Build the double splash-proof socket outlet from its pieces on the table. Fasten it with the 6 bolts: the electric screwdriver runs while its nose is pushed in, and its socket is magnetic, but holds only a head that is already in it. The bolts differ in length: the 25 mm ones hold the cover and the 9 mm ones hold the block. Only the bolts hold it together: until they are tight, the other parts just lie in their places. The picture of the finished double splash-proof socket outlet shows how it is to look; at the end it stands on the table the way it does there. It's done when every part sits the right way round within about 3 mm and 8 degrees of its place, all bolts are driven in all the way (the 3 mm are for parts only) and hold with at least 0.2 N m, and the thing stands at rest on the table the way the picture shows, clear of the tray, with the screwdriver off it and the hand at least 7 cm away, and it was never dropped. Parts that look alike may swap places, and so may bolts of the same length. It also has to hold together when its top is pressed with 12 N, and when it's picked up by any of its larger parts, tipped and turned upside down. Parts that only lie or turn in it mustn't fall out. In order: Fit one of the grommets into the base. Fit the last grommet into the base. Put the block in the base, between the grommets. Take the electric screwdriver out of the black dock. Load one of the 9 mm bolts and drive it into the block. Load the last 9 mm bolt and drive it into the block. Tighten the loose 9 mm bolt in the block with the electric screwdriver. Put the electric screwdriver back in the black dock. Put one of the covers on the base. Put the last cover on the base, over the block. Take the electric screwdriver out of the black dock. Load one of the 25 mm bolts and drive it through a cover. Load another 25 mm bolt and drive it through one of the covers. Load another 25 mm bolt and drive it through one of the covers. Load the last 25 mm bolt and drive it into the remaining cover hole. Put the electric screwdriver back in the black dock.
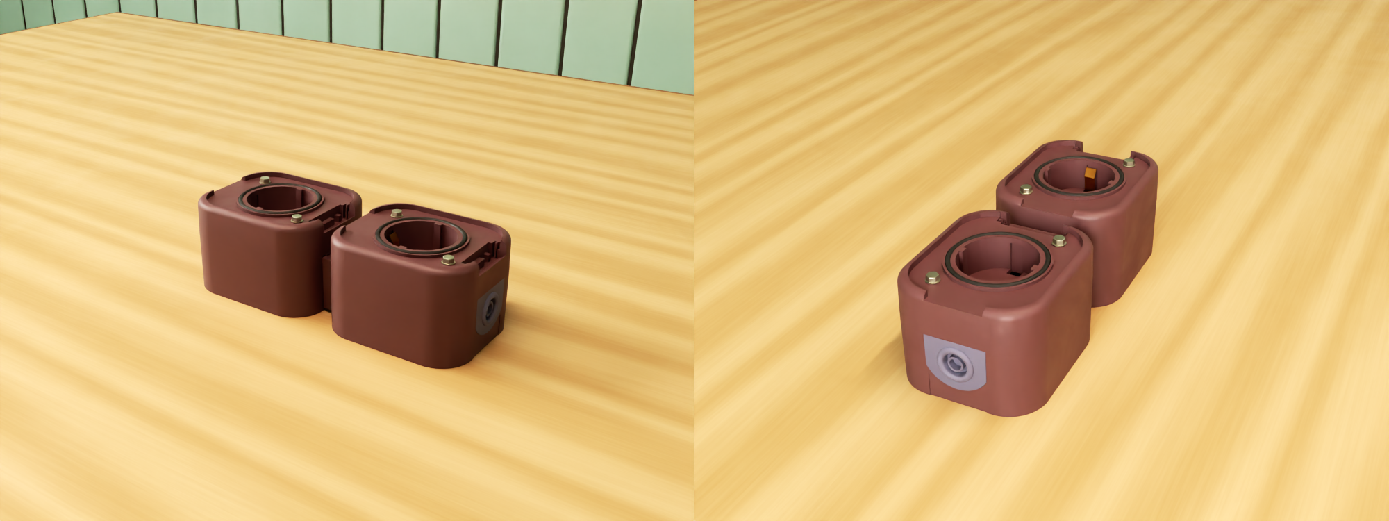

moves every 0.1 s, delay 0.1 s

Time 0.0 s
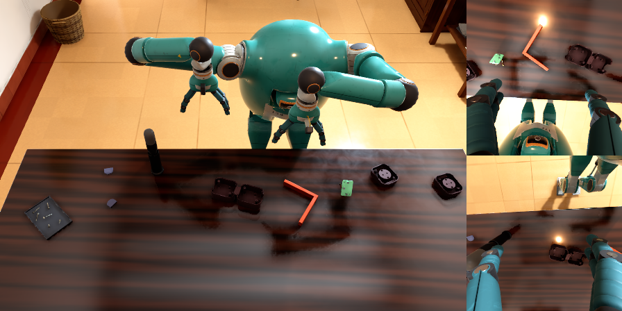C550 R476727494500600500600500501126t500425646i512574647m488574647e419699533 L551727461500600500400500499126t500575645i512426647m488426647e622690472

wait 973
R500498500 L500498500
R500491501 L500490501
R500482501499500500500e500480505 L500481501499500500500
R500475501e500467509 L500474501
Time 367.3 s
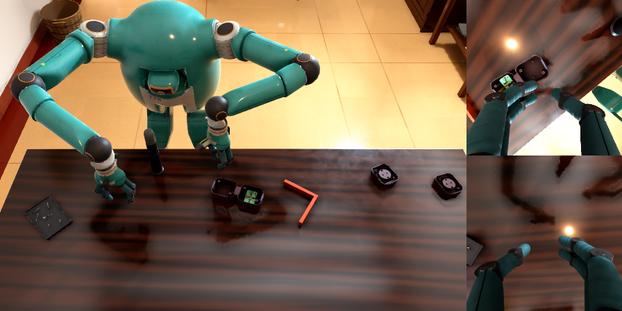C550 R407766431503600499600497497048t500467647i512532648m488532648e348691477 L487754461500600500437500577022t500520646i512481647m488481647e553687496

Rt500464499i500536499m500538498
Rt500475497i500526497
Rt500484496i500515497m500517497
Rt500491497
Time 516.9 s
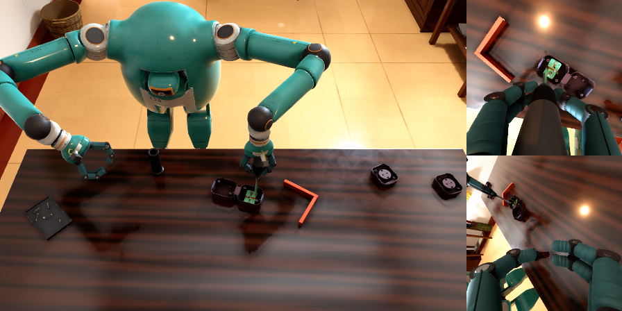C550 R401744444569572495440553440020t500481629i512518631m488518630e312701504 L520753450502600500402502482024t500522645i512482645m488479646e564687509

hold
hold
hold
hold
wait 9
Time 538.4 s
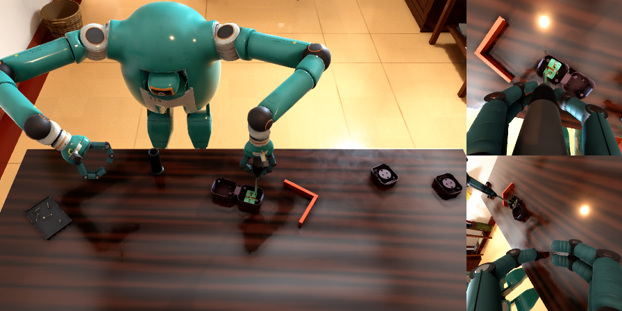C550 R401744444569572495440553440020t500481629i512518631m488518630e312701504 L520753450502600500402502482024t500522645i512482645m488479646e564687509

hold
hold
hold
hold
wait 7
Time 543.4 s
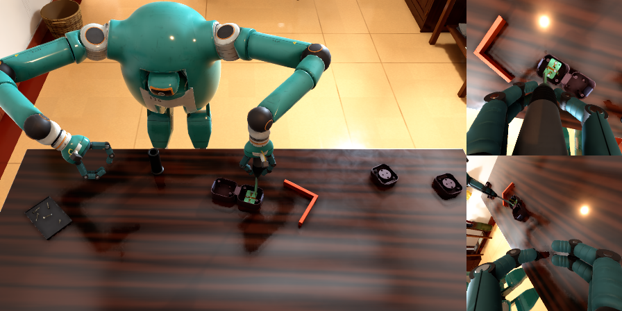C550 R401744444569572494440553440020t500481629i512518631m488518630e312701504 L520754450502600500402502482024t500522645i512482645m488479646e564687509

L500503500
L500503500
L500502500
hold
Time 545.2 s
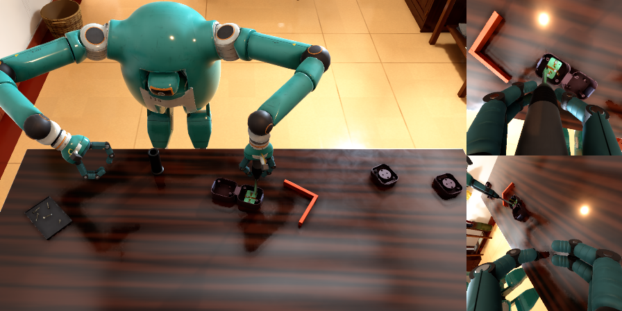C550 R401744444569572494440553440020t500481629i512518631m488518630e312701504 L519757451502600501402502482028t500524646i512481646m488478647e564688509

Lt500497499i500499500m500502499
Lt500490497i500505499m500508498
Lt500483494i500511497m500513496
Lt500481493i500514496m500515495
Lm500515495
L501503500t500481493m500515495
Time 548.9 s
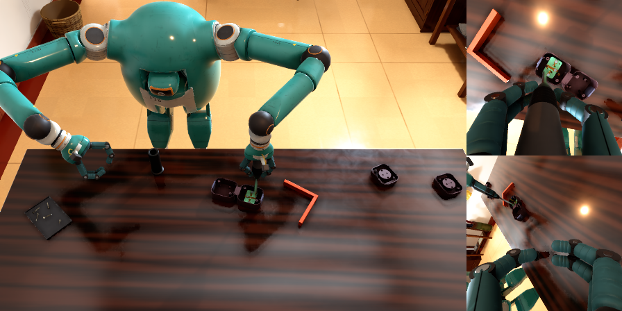C550 R401744444569572494440553440020t500481629i512518631m488518630e312701504 L520757451499600502402500482024t500522645i512482645m488479646e564689509

L516503499502500514500
L519503499502500516500
L520503499502500517500
L519504499501500516500
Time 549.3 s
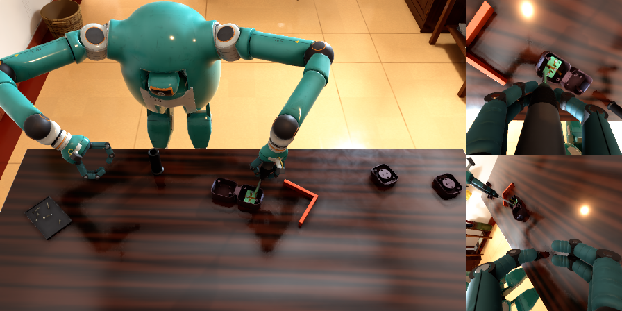C550 R401744445569572494440553440020t500481629i512518631m488518630e312701504 L527758451478598504404479482024t500522645i512482645m488479646e567689515

L517505498501500515500
L513504499501500512500
L508501499500500507500
L503497499
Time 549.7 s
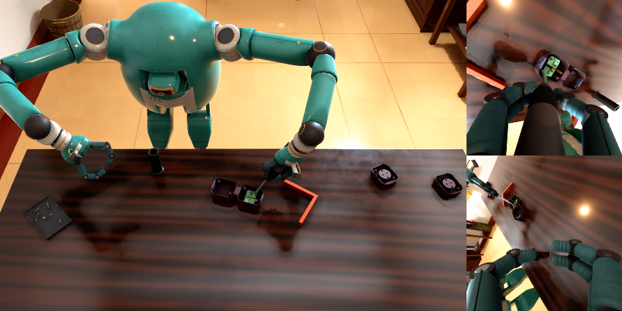C550 R401744444569572494440553440020t500481629i512518631m488518630e312701504 L533760450459591506410460481024t500522645i512482645m488479646e569691519

L501494500500500500500
L500493500
hold
hold
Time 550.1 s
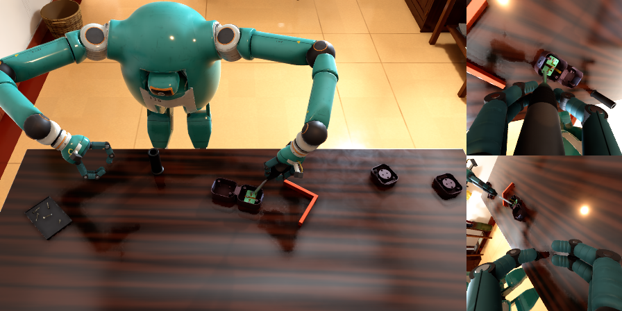C550 R401743444569572494440553440020t500481629i512518631m488518630e312701504 L533758450458590506410459482024t500522645i512482645m488479646e570691519

L500499500
hold
hold
hold
hold
hold
hold
hold
hold
hold
hold
hold
Li500514495
hold
hold
hold
hold
hold
hold
hold
hold
hold
hold
hold
hold
hold
hold
hold
hold
hold
hold
hold
hold
hold
hold
hold
hold
hold
Lt500483494
hold
hold
hold
hold
hold
hold
hold
hold
Li500514494
hold
hold
hold
hold
hold
hold
hold
hold
hold
hold
hold
hold
hold
hold
hold
hold
hold
hold
hold
hold
hold
hold
hold
hold
hold
hold
hold
hold
hold
hold
hold
hold
hold
hold
hold
hold
hold
hold
hold
hold
hold
hold
hold
hold
Li500515494
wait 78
Li500515493
hold
hold
hold
hold
hold
hold
hold
hold
hold
hold
hold
hold
Li500515494
hold
hold
hold
hold
R499499500502502500500 L500491500
R499498499505506501500 L500478499501500500500e498491499
R498496498511513502500t500501500i500499500m500499500 L499469498
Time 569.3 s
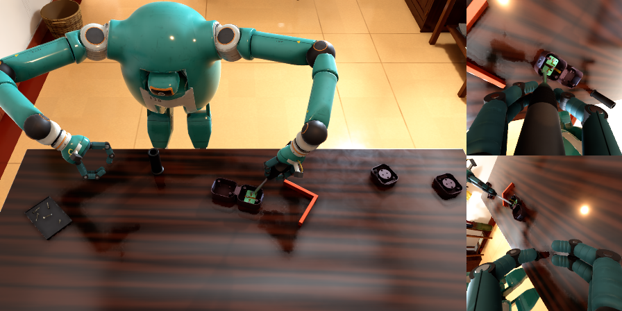C550 R401744444569572495439554441020t500481629i512518631m488518630e312701504 L533757450458591506410460481024t500522645i512483645m488479646e570691519

R497494498518522503500t500503499i500497499m500498499 L499466497501501500500
R494498498524528504500t500505497i500496498m500496498 L499477499
R492495495525531504500t500506497i500495498m500495498 L500486499
R490499494525532504500t500504498
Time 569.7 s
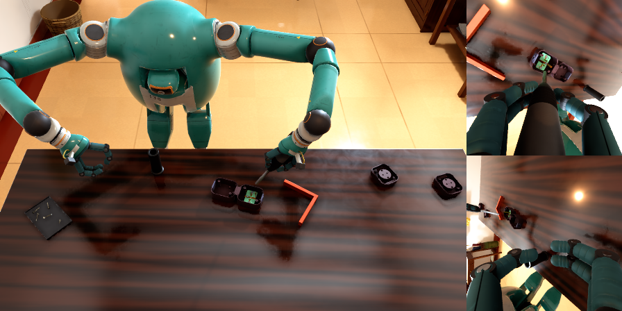C550 R400742443564576493424561477016t500483628i512516630m488516630e313696504 L533744449458590507410460482024t500522645i512483645m488479646e569687519

R487502494524533504500t500503499
R483504492523534504500t500501501i500499500m500499500
R482506491522534504500t500497503i500502502m500502502
R481509490521535504500t500497503i500501502m500502502
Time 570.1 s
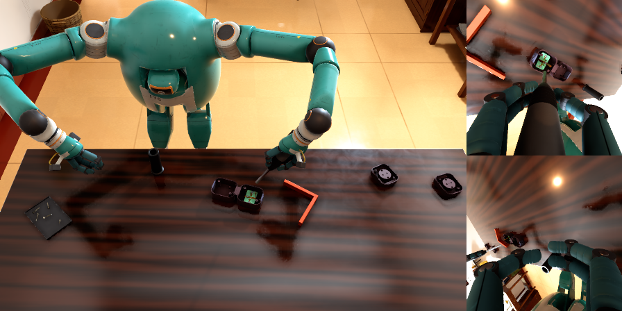C550 R394743440556582493425554538008t500488627i512513629m488512628e314692503 L533744449458590507410460482024t500522645i512483645m488479646e569687519

R480511490520535504500
R477513490519536504500t500500501m500500501
R477515489519536504500i500499500
R476517488518537503500t500502500m500499500
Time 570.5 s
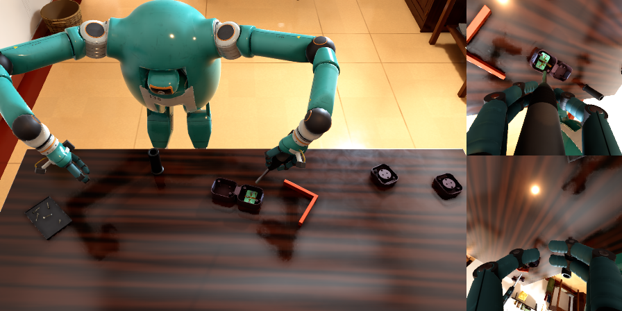C550 R385747436547588491456532584012t500485629i512514630m488514630e315691503 L533744449458590507410460482024t500522645i512483645m488479646e569687519

R477518488516537503500t500504498i500498499m500498499
R477518488515537503500t500505497i500496498m500496498
R478520488515538504500t500505497
R478522489514539504500t500498501i500500501m500500501
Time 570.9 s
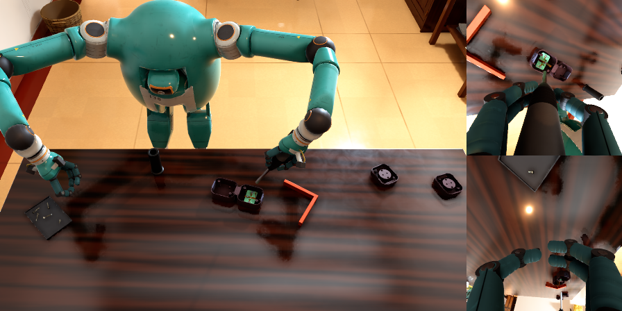C550 R374755431538592491508507599007t500488628i512512630m488512630e316692501 L533744449458590507410460482024t500522645i512483645m488479646e569687519

R479522490513539503500e504500494
R480522491512539503500 Le500500500
R481521491510539503500
R483518490508540503500
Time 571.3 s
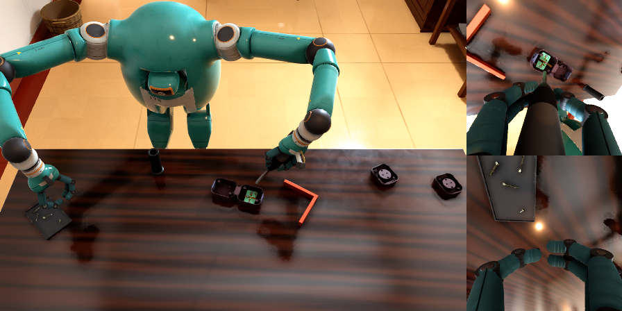C550 R364766426528596491563489577008t500487629i512512630m488512631e318693498 L533744449458590508410460481024t500522645i512483645m488479646e569688519

R483526494510540503500
R486521492508540502500
R488520493506540503500 L500498500
R491520496505540503500
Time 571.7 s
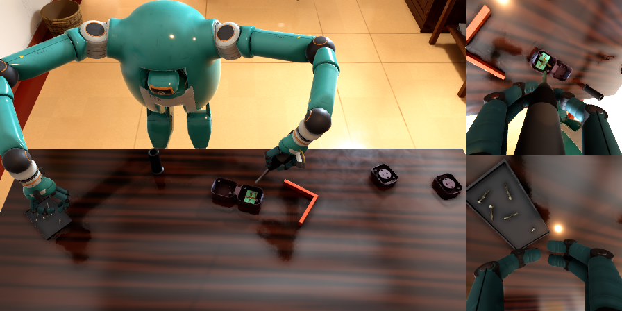C550 R357775422518598490595485526008t500487629i512512631m488512631e321694495 L533744449458590507410460482024t500522645i512483645m488479646e569687519

R493518497504539502500
R495515497503532502500
R497510498503522501500
R499505499501513501500
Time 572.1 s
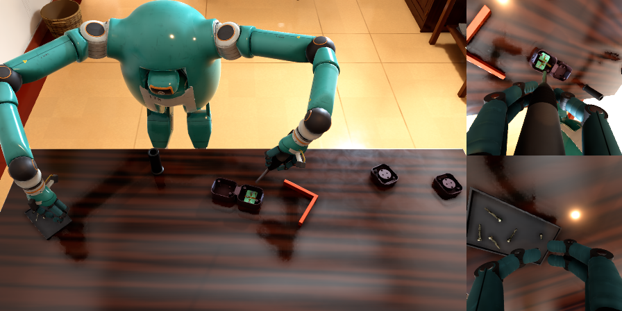C550 R353783421508599489595489471008t500487629i512512631m488512631e324696492 L533744449458590507410460482024t500522645i512483645m488479646e569687519

hold
R500500500500501500500
R500500500
hold
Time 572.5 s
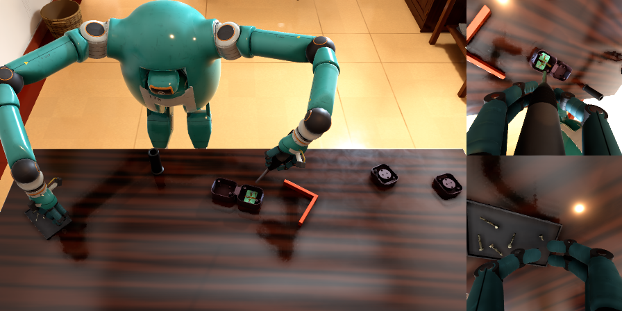C550 R353784420506599489591490459008t500487629i512512631m488512631e324697491 L533744449458590507410460482024t500522645i512483645m488479646e569687519

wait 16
Lm500516495
hold
hold
hold
hold
hold
hold
R500501501
R499504501500502500500
R499509501500504500500
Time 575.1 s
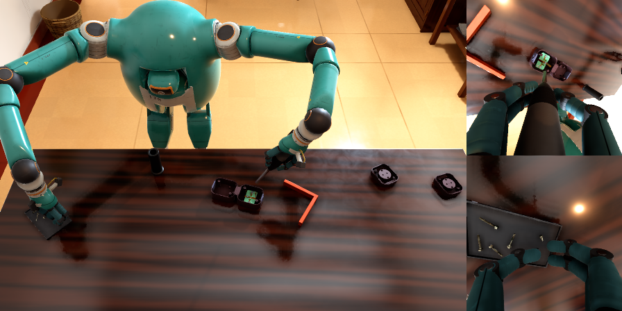C550 R353784421507599489591490459008t500487629i512512631m488512631e324697491 L533744449458590507410460482024t500522645i512483645m488479647e569687519

R499513501500505500500
R499513501500505500500
R500510501
R501506501
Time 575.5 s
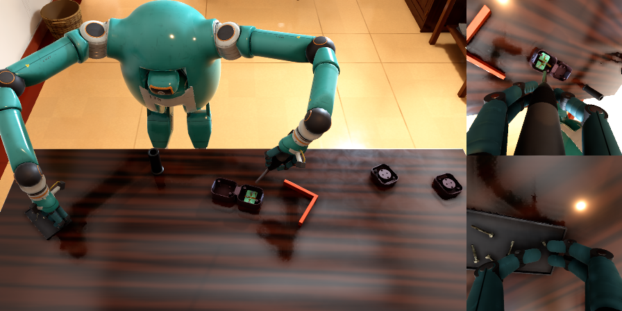C550 R352790421506599489588490453008t500487629i512512631m488512631e325699491 L533744449458590507410460482024t500522645i512483645m488479647e569687519

hold
hold
R500500500
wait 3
R500500500
hold
R500501500
R500502500
hold
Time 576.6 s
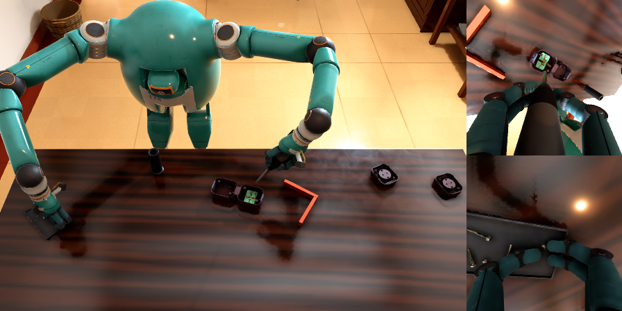C550 R353791421506599489588490453008t500487629i512512631m488512631e325700491 L533744449458590507410460482024t500522645i512483645m488479647e569687519

R500501500
Rt500505500i500495500m500495500 Lt500484494
hold
Ri500495500m500495500
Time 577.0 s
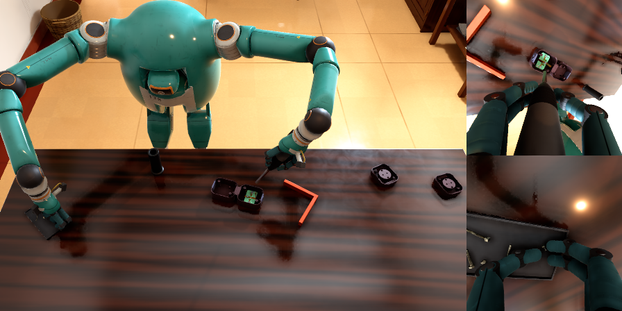C550 R353791421506599489588490453004t500489629i512510631m488510631e325700490 L533744449458590507410460482024t500522645i512483645m488479647e569687519

Rt500504501i500495500m500495500
R500501500
Rt500499500i500499500m500499500
Rt500502499i500497499m500497499
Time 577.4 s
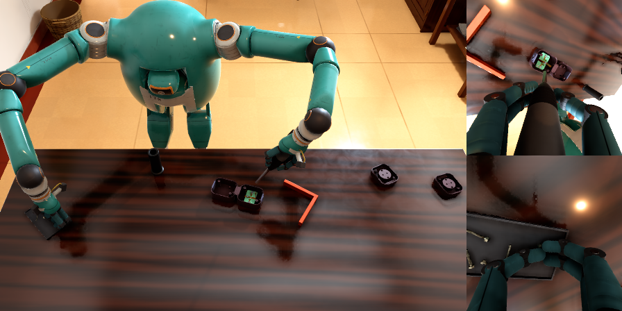C550 R353791421506599489588490453000t500493630i512505631m488505631e325700490 L533744449458590507410460482024t500522645i512483645m488479647e569687519

Rt500504497i500496498m500496497
hold
Rt500502499i500498499m500498499e495511504
hold
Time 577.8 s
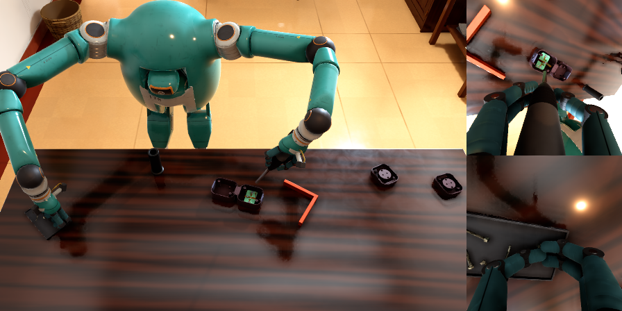C550 R353792421506599489588490453000t500494629i512503630m488503630e325701490 L533744449458590507410460482024t500522645i512483645m488479647e569687519

hold
Lm500516494
hold
hold
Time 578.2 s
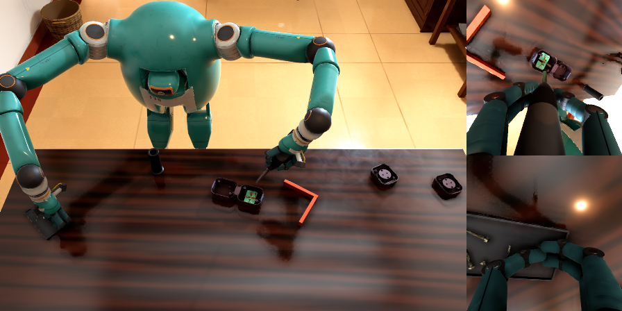C550 R353792421506599489588490453000t500494629i512503630m488503630e324703491 L533744449458590507410460482024t500522645i512483645m488479646e569687519

hold
hold
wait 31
R500498500 L499496500
R500495500 L497492500500501502500
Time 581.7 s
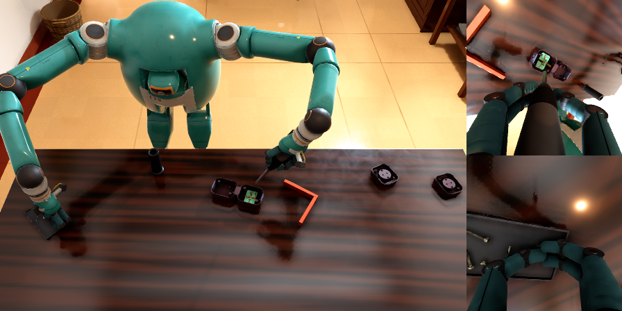C550 R353792421506599489588490453000t500494629i512503630m488503630e324703491 L533744449458590507410460482024t500522645i512483645m488479646e569687519

R501485501500499500500 L491487499499502503500
R503473502499496500500 L485484499499502504500
R504472503498484499500 L478485499499502505500
R505481504498470498500 L474488498499502505500
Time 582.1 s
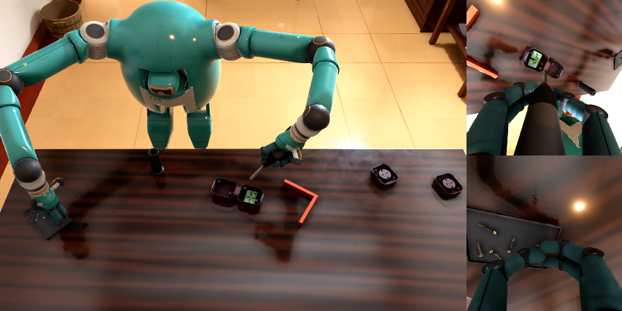C550 R354783421507599488590489458000t500494629i512503630m488503630e323700493 L528738449453588508412455484024t500522645i512483645m488479646e568687518

R507488504497463498500 L472490496500502504500
R508489504495462498500 L471490496500502503500
R509489505494462497500 L471491497499501503500
R510489506494462497500 L472491497499501503500
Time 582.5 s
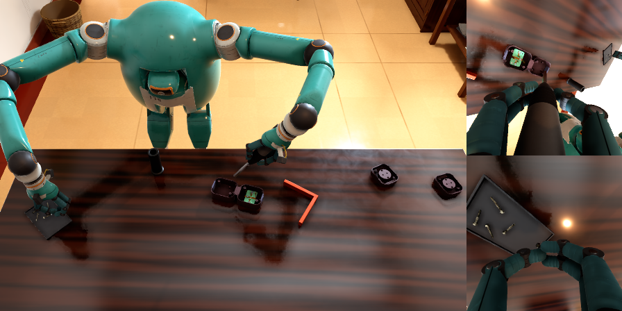C550 R357777423516598488598485512000t500494629i512503630m488503630e320698496 L515734447449585508414450487024t500522645i512483645m488479646e567687515

R511490507493462498500 L472492497499501503500e494498490
R513491507491462498500 L471493497499501503500
R514491506490462497500 L471495498500501502500
R514494508490462498500 L471497498500501502500
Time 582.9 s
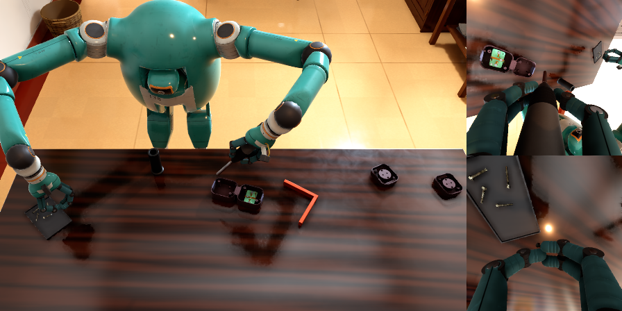C550 R363773426526596489575487565000t500494629i512503630m488503630e318697498 L502731446445583508416446489024t500522645i512483645m488479646e564687511

R515491507489462497500 L471494497499501503500
R515492508488463497500 L472495497499501503500
R515493508487464497500 L472496498499501502500
R515494508486464497500 L471496498499501502500
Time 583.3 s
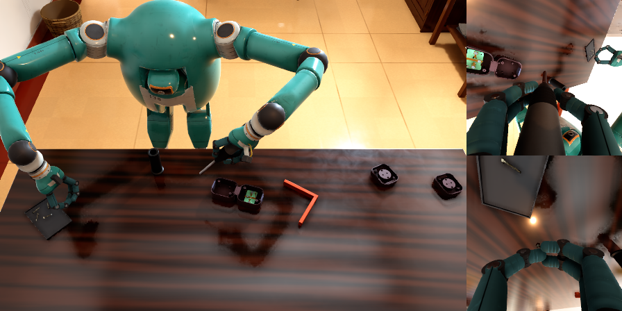C550 R370769429536593490527500596000t500494629i512503630m488503630e316699500 L490730445442581509418443491024t500522645i512483645m488479646e561688505

R515494508485464497500e496500504 L470496498499501503500e490499487
R516494509484464497500 L471496498
R517495509483465497500 L472496498500501502500t500484495
R517494509482466497500 L472496497499501503500
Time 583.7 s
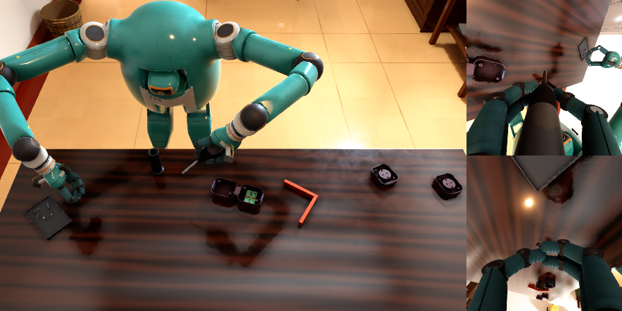C550 R377767433545589491474523594000t500494629i512503630m488503630e314700502 L477728444440580509420440492024t500522645i512483645m488479646e557689500

R516496510482466497500 L471498497499501503500
R516496509481466496500 L471497498499501502500
R517497508480466496500 L471496498499501502500
R516498508479467496500 L471496498500501502500
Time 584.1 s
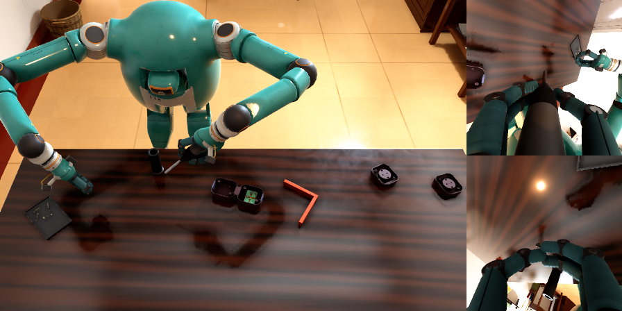C550 R385765437554584491435548559000t500494629i512503630m488503630e313703504 L464727443437577509422437495024t500522645i512483645m488479646e551690494

R517498509478468496500 L471497497500501503500
R517497509478469496500 L471498496499501503500e484499487
R516497509477469496500 L471497496
R515498509475470496500e499507503 L472496498499501502500
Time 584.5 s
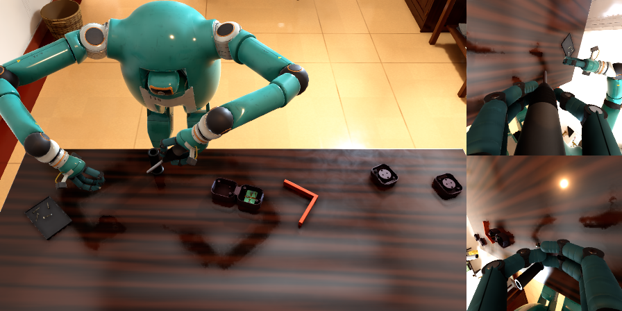C550 R392763441562578493422562505000t500494629i512503630m488503630e312707505 L451726442434575509425434496024t500522645i512483645m488479646e544691488

R514498508475471496500 L472496498499501503500
R513498506476473497500 L474497498499500503500
R511500505481478497500 L479498499499500502500
R507499504487485498500 L485497499
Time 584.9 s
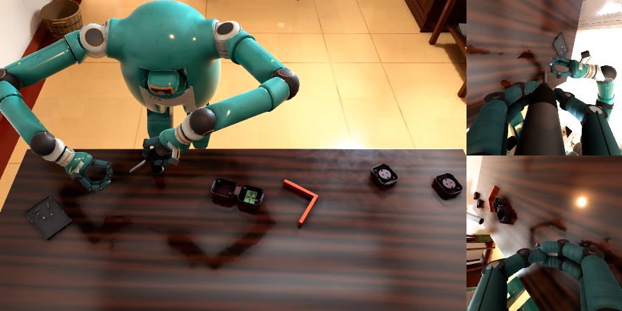C550 R398763444569572493434558451000t500494629i512503630m488503630e312711506 L438725441432572509427432498024t500522645i512483645m488479646e537691483

R503499502493492499500 L492498499500500501500
R501499501
hold
hold
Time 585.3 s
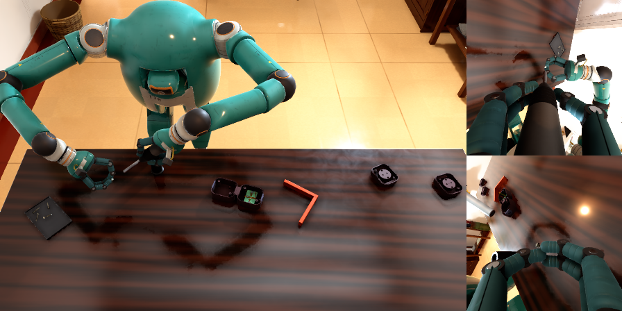C550 R400762445571571494441554440000t500494629i512503630m488503630e312713506 L435725441431572509428431498024t500522645i512483645m488479646e534691481

R500500500
Lt500483494
hold
hold
hold
Li500514495
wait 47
R500501500 L499500500
R499501500 L497503500502498499500
R498502500 L494507501505495499500
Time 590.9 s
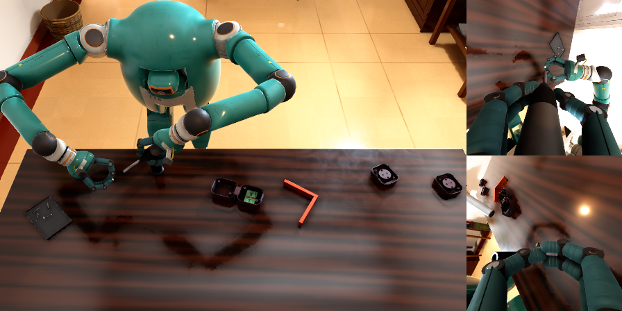C550 R400762445571571494441554440000t500494629i512503630m488503630e312713506 L435725441431572509428431498024t500522645i512483645m488479646e534691481

R498502500 L490510501508492500500
R498503500500500501500 L488512501510490500500
R497503499 L488512501510490499500
R498502500 L490510500508491499500
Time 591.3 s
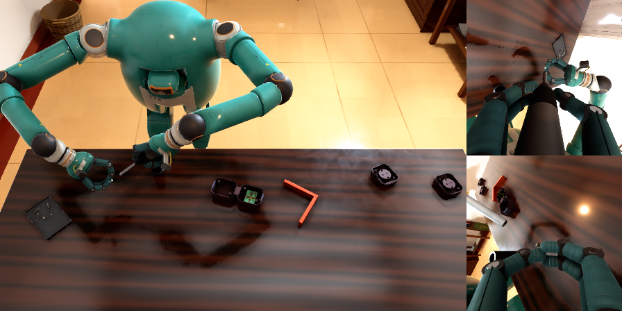C550 R399764445570571494440553440000t500494629i512503630m488503630e312713507 L431730441430571510429433480024t500522645i512483645m488479646e532693480

R499502501 L493508501506494499500
L496504501504496500500
R499501500
hold
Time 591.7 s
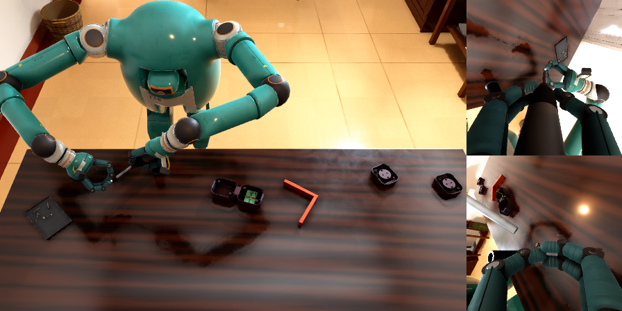C550 R398764445570571494440553440000t500494629i512503630m488503630e312713507 L428733441430571510430435469024t500522645i512483645m488479646e530694479

L500499500
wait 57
R502498500
R504496500
R507493500
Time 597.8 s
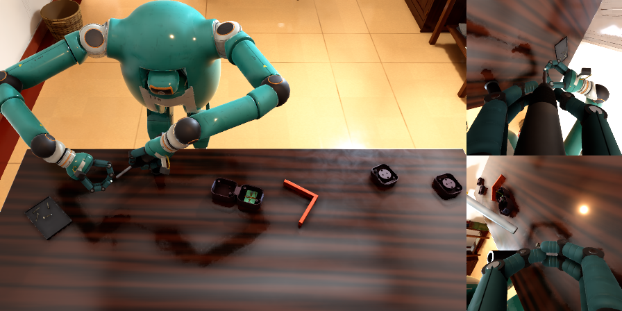C550 R398764445570571494440553440000t500494629i512503630m488503630e312713507 L428733441430571509431435469024t500522645i512483645m488479646e530694479

R509491500500499500500
R508492500
R506495500
R504497500
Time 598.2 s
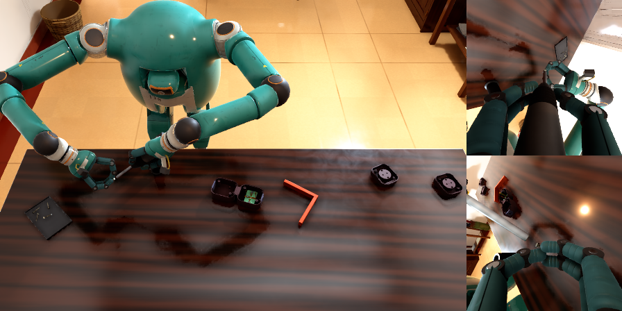C550 R402761445570571494441553440000t500494629i512503630m488503630e313713505 L428733441430571509431435469024t500522645i512483645m488479646e530694479

hold
R500498500
hold
hold
